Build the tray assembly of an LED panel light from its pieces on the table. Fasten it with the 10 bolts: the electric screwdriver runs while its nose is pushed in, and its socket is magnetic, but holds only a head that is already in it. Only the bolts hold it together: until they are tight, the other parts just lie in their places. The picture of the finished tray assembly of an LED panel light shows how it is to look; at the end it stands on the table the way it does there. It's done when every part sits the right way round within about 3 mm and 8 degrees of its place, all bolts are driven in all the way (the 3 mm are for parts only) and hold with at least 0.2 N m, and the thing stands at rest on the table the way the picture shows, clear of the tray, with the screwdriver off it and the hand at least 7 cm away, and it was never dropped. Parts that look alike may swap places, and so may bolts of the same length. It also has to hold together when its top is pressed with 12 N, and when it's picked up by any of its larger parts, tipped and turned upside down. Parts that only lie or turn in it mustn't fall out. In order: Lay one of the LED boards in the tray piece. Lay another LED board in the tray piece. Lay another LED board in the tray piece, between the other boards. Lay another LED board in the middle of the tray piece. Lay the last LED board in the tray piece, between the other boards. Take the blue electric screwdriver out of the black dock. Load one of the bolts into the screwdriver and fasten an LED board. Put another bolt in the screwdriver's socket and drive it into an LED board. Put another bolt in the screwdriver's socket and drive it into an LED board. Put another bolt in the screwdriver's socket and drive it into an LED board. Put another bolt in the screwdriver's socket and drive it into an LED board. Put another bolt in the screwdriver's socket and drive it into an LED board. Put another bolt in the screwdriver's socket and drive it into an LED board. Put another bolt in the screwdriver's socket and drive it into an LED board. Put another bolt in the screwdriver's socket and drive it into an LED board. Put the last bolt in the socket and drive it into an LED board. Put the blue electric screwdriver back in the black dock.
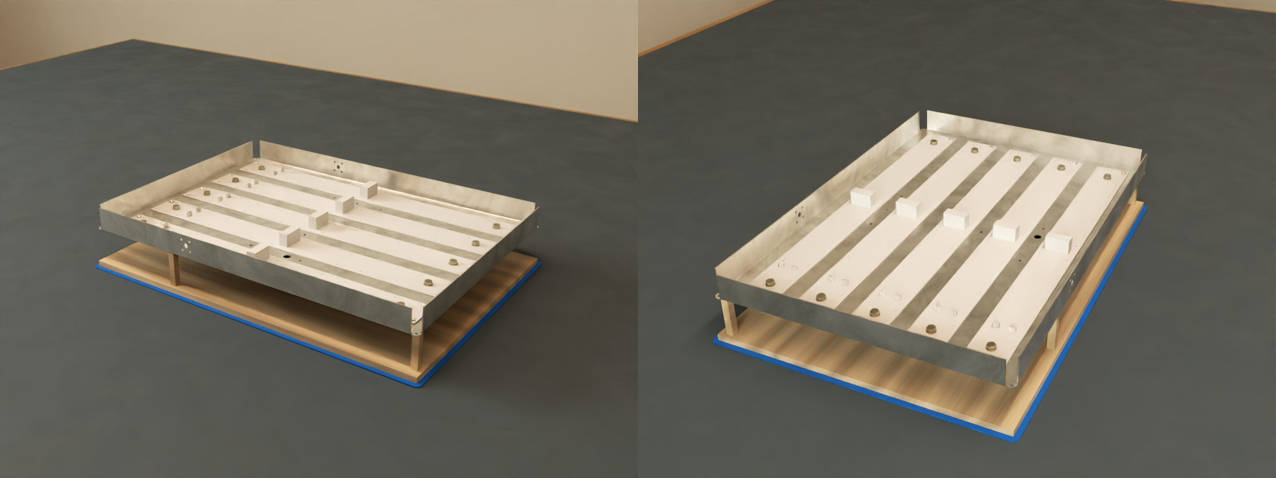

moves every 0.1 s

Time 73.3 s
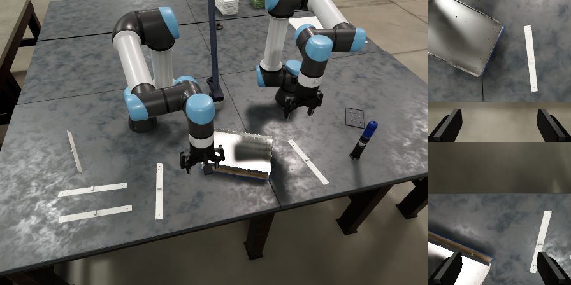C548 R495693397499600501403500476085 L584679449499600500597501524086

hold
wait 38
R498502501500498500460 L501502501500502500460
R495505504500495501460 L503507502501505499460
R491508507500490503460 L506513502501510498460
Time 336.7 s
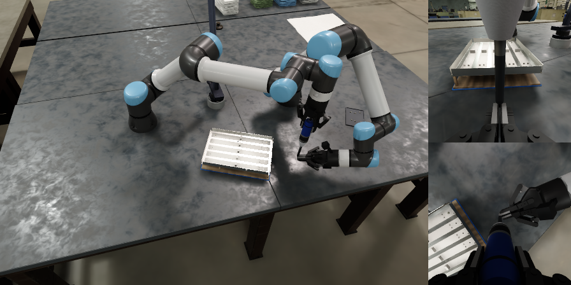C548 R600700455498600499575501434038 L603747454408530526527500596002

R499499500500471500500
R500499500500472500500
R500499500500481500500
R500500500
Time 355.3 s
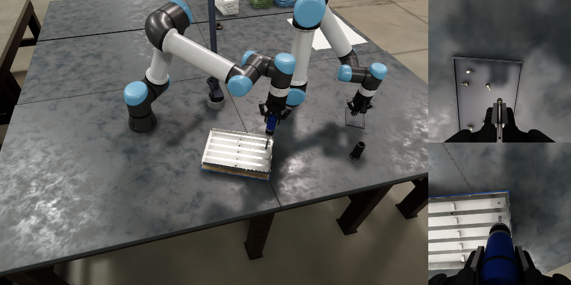C548 R567709473498600499596501472038 L692752534503599511403500523002

hold
hold
hold
hold
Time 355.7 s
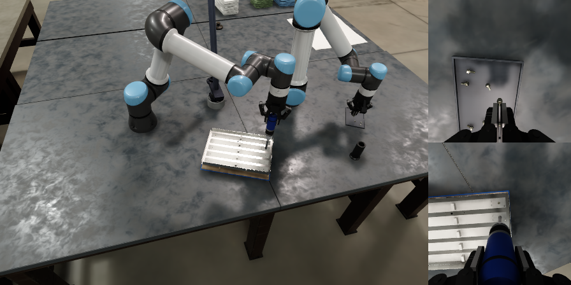C548 R567709473498600499596501472038 L692752534503599511403500523002

R500504500
hold
R500504500
R500504501
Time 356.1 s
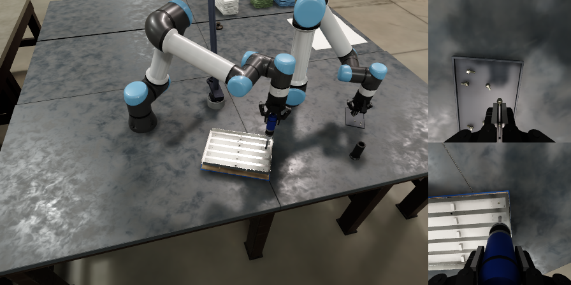C548 R567709473498600499596501472038 L692752534503599511403500523002

hold
hold
R500504500
hold
hold
R500505500
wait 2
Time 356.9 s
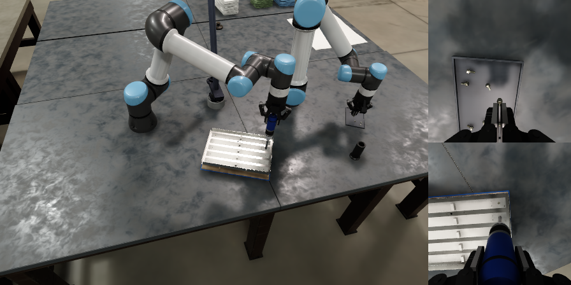C548 R567709473498600499596501472038 L692752534503599511403500523002

hold
hold
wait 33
R500501501 L500494500
R500496501 L500486500
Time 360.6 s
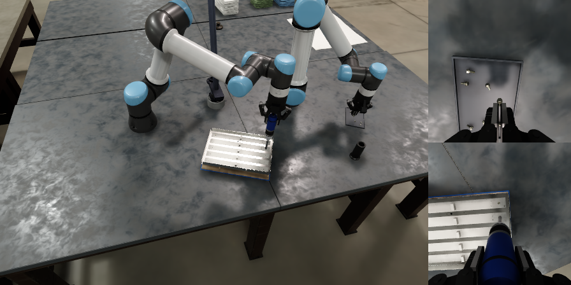C548 R567709473498600499596501472038 L692751534503599511403500523002

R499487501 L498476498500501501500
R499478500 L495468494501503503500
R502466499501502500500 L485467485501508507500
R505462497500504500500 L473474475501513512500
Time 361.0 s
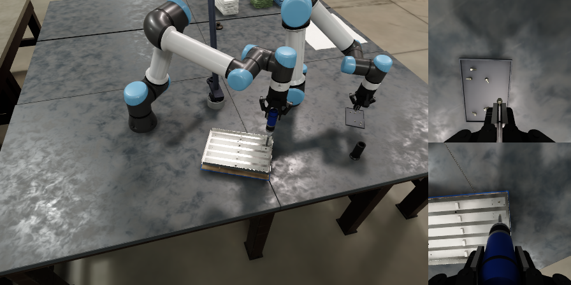C548 R567700473499600499596501471038 L688738530499599512404496529002

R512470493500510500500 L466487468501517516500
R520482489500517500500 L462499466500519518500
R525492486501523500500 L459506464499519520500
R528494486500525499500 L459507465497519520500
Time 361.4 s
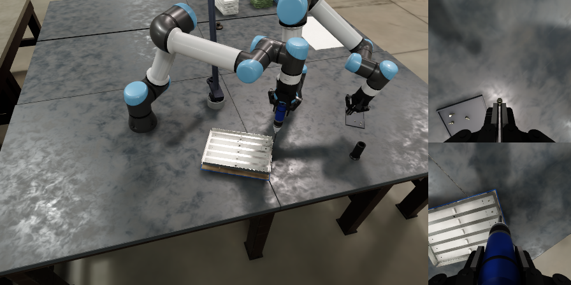C548 R575691469498600499586501449038 L672736516479597516419474553005

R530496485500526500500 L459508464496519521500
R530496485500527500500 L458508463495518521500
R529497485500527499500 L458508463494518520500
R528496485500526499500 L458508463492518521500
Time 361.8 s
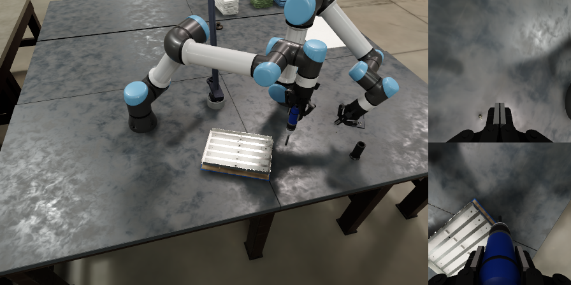C548 R588690462498600499559501419038 L654739501458588520448458574000

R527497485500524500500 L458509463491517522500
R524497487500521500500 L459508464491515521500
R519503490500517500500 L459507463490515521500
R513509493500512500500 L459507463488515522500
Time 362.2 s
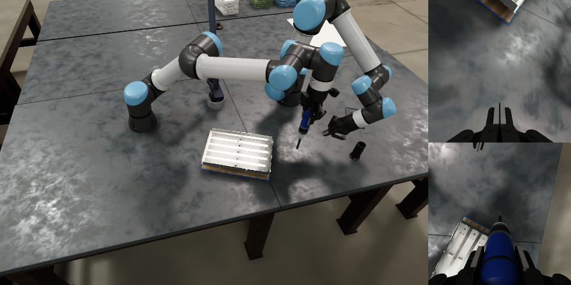C548 R598690457497600500530500405038 L636742485438575523482458589000

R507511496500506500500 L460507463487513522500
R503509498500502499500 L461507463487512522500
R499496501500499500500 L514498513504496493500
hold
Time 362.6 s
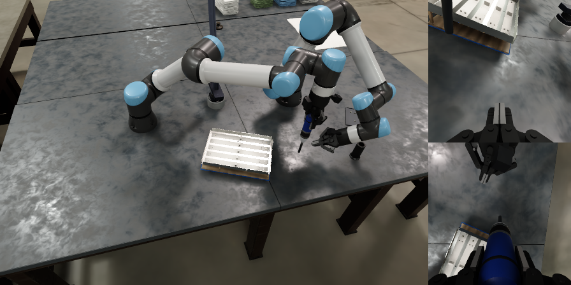C548 R600693456497600500525501403038 L627744478430567525498463593000

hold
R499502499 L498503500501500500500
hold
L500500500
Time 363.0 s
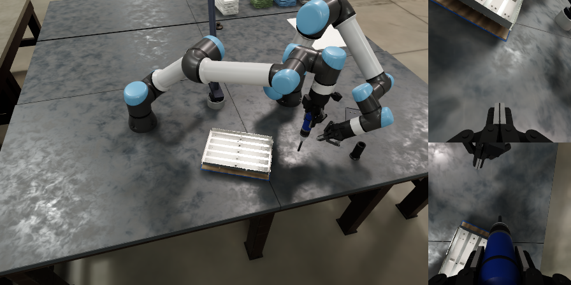C548 R600692456497600500526501403038 L630743480433570524492461592000

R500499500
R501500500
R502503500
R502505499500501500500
